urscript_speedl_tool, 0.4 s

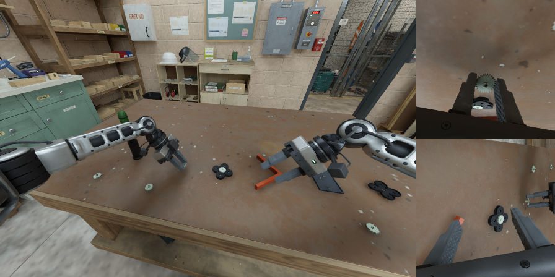R 194 324 284, -71 70 5, -70 -71 5, 70. L -105 414 409, 55 83 -5, 16 -5 99, 26. Base. Camera 445, 0 57 82, 100 0 0

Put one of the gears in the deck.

speedl(in_tool([0.002, -0.002, -0.002, 0.00, 0.00, 0.00]), a=5) # right
rq_move(92) # right
speedl(in_tool([-0.006, 0.001, -0.005, -0.01, 0.03, 0.01]), a=5) # left
rq_move(215) # left
set_base([0.000, 0.000, 0.000])
